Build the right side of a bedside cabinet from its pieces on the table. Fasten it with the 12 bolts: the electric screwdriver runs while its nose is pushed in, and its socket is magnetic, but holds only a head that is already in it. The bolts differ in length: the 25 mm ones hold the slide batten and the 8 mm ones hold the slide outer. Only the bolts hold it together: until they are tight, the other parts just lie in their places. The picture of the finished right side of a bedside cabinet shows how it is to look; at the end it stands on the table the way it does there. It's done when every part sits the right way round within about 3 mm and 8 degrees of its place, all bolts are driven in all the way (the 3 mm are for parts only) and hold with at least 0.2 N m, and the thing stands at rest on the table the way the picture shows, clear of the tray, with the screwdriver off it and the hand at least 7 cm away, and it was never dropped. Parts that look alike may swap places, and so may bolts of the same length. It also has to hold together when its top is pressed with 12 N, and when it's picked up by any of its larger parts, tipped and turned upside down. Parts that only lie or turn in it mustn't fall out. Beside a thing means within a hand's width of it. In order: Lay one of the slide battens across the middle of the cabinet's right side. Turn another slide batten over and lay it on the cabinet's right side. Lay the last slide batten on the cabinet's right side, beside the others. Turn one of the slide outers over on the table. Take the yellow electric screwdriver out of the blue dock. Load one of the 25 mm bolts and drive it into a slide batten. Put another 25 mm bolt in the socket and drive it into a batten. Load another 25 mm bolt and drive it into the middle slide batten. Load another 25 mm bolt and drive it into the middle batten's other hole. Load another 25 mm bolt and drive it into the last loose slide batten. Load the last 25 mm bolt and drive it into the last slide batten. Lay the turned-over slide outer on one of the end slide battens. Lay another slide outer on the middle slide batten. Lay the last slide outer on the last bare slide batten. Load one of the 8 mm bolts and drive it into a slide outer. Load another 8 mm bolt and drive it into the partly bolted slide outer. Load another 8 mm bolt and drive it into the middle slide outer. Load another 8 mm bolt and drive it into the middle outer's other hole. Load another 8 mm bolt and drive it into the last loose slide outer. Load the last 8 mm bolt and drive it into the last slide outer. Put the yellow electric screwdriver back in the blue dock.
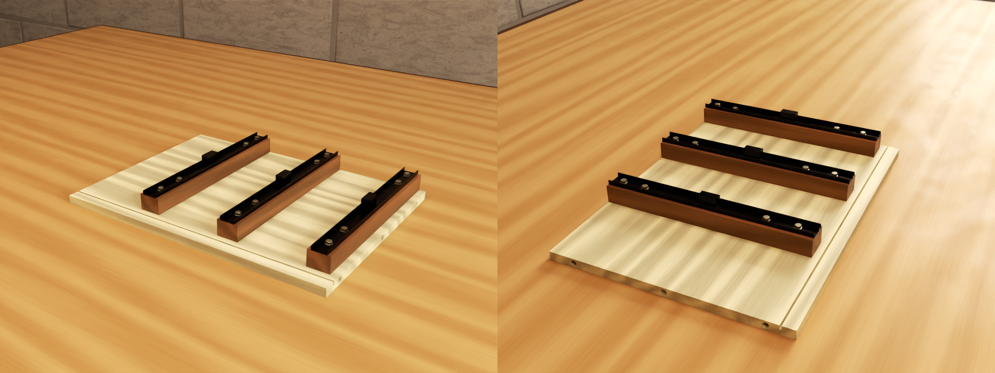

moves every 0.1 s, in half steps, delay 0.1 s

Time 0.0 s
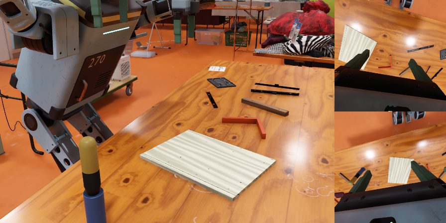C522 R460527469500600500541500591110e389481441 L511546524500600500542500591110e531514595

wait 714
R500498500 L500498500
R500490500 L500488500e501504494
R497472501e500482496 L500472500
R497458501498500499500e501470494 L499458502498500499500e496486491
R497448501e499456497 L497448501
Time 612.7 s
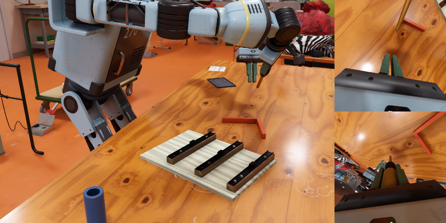C522 R579570514502577564439552439032e501522471 L578595563499589455401492487007e549555661

R479494403471478487500 L467518601517448522500
R479494399471478487500 L469518601517446522500
R479496396470476489500 L470518596515446521500
R479494396470476489500 L473514584513454517500
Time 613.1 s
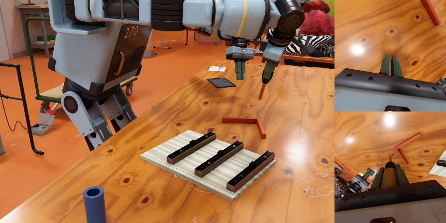C522 R574569493501589546455541421032e496517465 L571599585500594466417482448007e542551677

R476492397468476490500 L477510568512462512500
R477490395469474493500 L482508550511472509500
R477492395470474496500 L486506538508478507500
R480492397470474496500 L488508544508476507500
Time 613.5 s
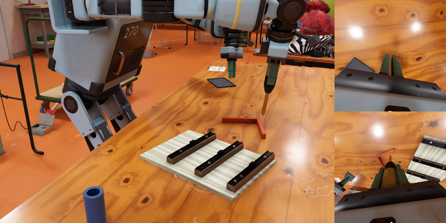C522 R570568473500596527472526407032e493513461 L567601598500596473434480428007e538547684

R481492400470474496500 L483510555509470508500
R482500417474478496500e483484482 L478510571512460507500
R484512434480484498500 L471512587514450508500
R491518462489490498500 L467514597515444509500
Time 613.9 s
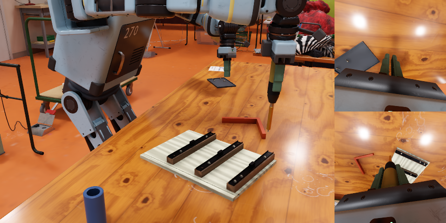C522 R566568452500600505491505401032e489509457 L563602610501598480454483413007e533541691

R497518486 L468514602516442508500
R500514500498500499500 L468516602516444505500
L469516598516446505500
R500498500 L473524579514454504500
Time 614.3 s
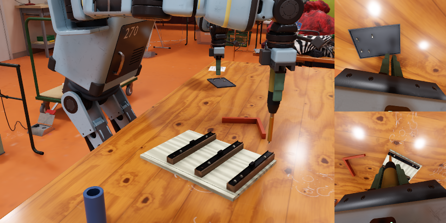C522 R564572447501600500495500400032e487511455 L556606632501600492495492400007e524525702

L480538556510468503500
L489540530503482502500
R502498501 L496532514
L498518503
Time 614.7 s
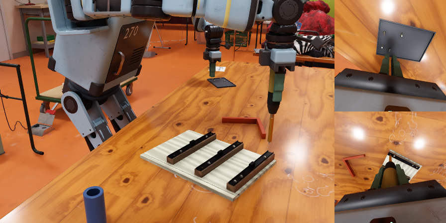C522 R564572447501600500495500400032e487511455 L552613644500600499521499402007e521518704

L500506500
hold
hold
hold
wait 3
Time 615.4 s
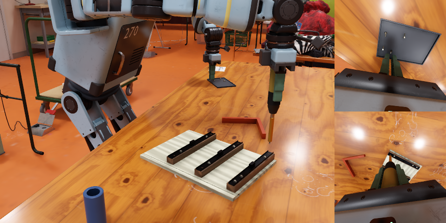C522 R565572447501600500495500400032e487511455 L552615645500600499521499402007e522519704

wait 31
L500502500
L504506500500496500500
L506508501
L503508502
L500508500500498500500
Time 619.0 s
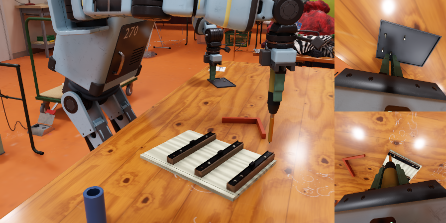C522 R565572447501600500495500400032e487511455 L553616645500600499523499403007e522521703

L500510500
L499508502
L499504502
L500504500
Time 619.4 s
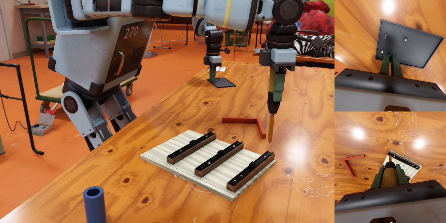C522 R565572447501600500495500400032e487511455 L552618645500600499524499403007e522522703

L500504500
L500500500
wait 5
L500500500500500500493
hold
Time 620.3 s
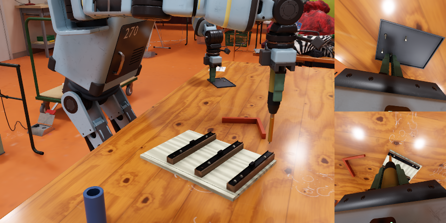C522 R564572447501600500495500400032e487511455 L553618645500600499524499403007e522522703

hold
hold
hold
hold
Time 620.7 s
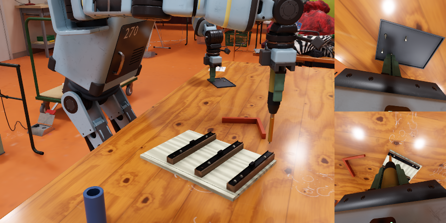C522 R565572447501600500495500400032e487511455 L553618645500600499524499403001e522522703

hold
hold
hold
hold
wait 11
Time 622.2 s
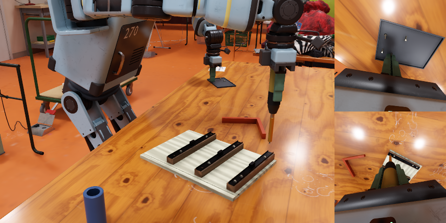C522 R565572447501600500495500400032e487511455 L553618645500600499524499403002e522522703

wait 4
R500502500
R500512500
R500522500
R501524498
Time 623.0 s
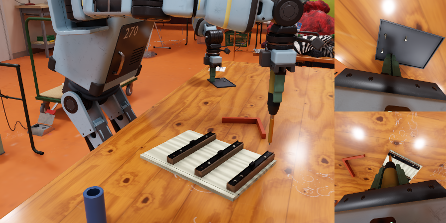C522 R565574447501600500495500400032e488512455 L553618645500600499524499403002e522522703

R501522498
R500516500
R500512500
R500510500
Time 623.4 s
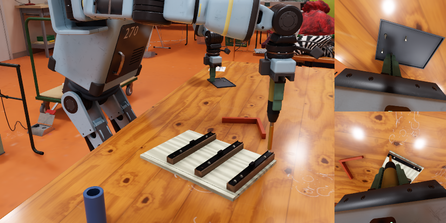C522 R565578446501600500495500400032e488514456 L553618645500600499524499403002e522522703

R499510502
hold
hold
hold
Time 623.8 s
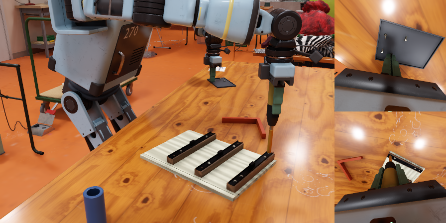C522 R565580447501600500495500400032e488515456 L553618645500600499524499403002e522522703

hold
hold
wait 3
R503498499
hold
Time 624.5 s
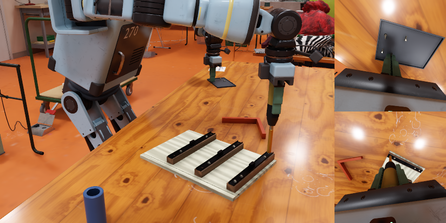C522 R565580447501600500495500400032e488515456 L553618645500600499524499403002e522522703

R500498500
hold
hold
hold
hold
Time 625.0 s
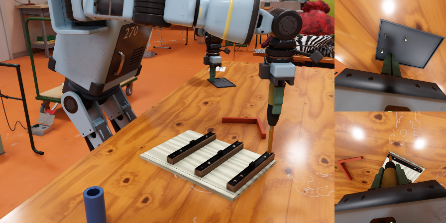C522 R565580446501600500495500400032e488515456 L553618645500600499524499403002e522522703

hold
R500500500
R500504500
R499508502
R499512502
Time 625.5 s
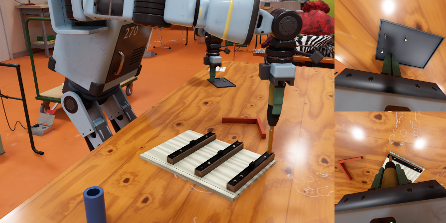C522 R565580446501600500495500400032e489515456 L553618645500600499524499403002e522522703

R500516500
R500518500
R499518502
R499516502
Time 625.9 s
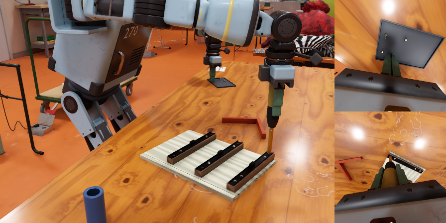C522 R565581447501600500495500400032e489516456 L552618645500600499524499403002e522522703

R500518500
hold
R500518500
hold
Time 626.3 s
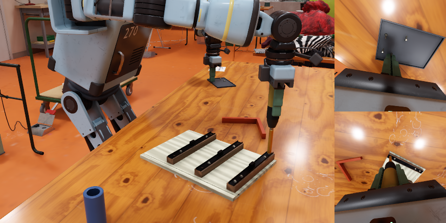C522 R565582447501600500495500400032e489516456 L552618645500600499524499403002e522522703

R500520500
hold
R500520500
R499522502
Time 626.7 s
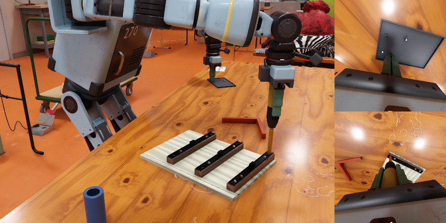C522 R565582447501600500495500400032e489516456 L552618645500600499524499403002e522522703

hold
R498522499
R498522499
hold
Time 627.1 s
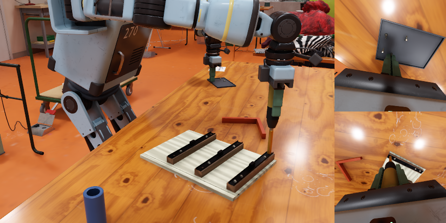C522 R565582447501600499495500400032e489516456 L552618645500600499524499403002e522522703

hold
R498522499
hold
hold
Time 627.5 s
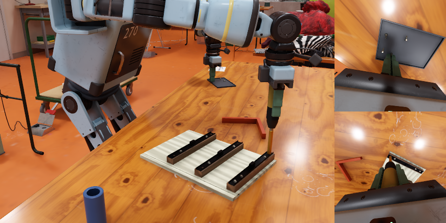C522 R565582447501600500495500400032e489516456 L552618645500600499524499403002e522522703

hold
R498522499
hold
R498522499
